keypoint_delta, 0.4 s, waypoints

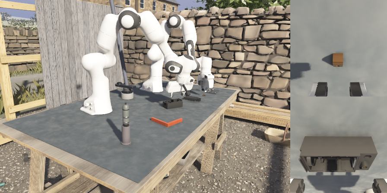R 228 385 1466, -16 94 29, -88 0 -48, 80. L 510 434 1825, 0 100 0, 31 0 -95, 26. Camera 490, 0 27 96, 100 -2 0

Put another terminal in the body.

R500500500500500500500500500 L499537501502501500502501500
